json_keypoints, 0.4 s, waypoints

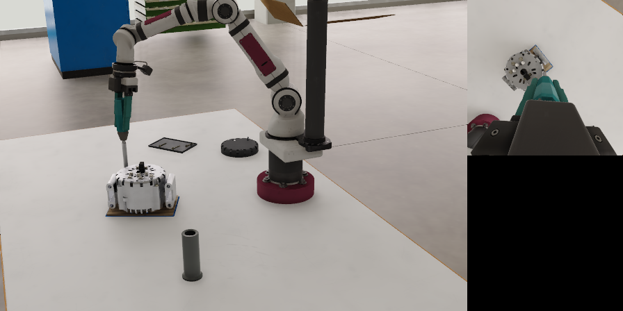R 442 -144 992, 15 7 -99, 37 -93 -1, 31. Camera 748 1583 1561, -32 -87 -36, -93 36 -2
{"arm": {"points": [424.4, -152.0, 1110.3, 432.9, -120.2, 992.2, 451.9, -167.4, 991.8]}}

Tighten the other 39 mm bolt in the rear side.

{"arm": {"points": [424.9, -151.6, 1104.3, 438.6, -134.3, 985.9, 446.3, -153.2, 985.7]}}
